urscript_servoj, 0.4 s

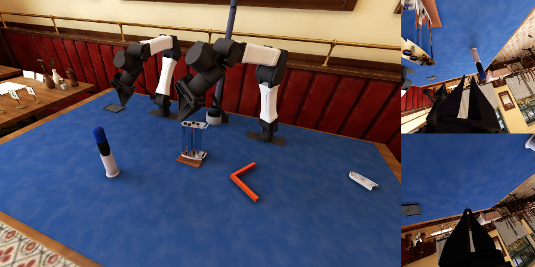R joints -5 -29 121 56 117 54, 298 -367 165, 42 -49 -76, 87 46 19, 6. L joints 35 20 60 62 66 -61, 432 -1 250, 23 -66 -72, 92 -10 39, 14. Camera 900 226 560, -77 -26 -58, -35 94 4
servoj([-0.0896, -0.5046, 2.1183, 0.9824, 2.0381, 0.9338]) # right
rq_move(234) # right
servoj([0.6101, 0.3535, 1.0388, 1.0793, 1.1539, -1.0633]) # left
rq_move(206) # left

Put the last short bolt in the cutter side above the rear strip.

servoj([0.2781, -0.6036, 2.2309, 0.7551, 2.1781, 0.6861]) # right
rq_move(246) # right
rq_move(207) # left
